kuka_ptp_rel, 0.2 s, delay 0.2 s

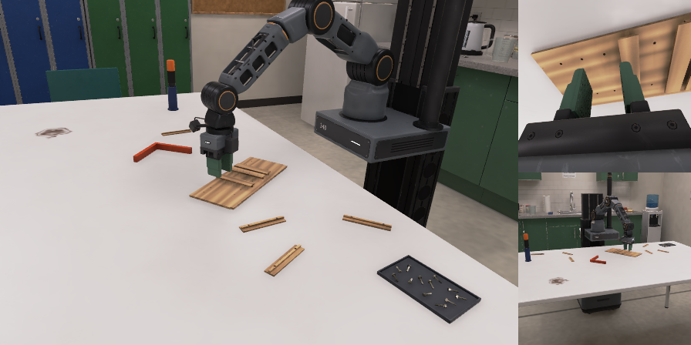R joints -11 55 75 0 50 69, 608 106 55, 0 0 -100, -85 -53 0, 36. Torso joints 480. Base. Camera 935 990 469, -41 -82 -41, -90 43 3

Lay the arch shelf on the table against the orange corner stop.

PTP_REL {A1 -0.55, A2 -1.30, A3 3.32, A4 -0.03, A5 -2.17, A6 0.07}
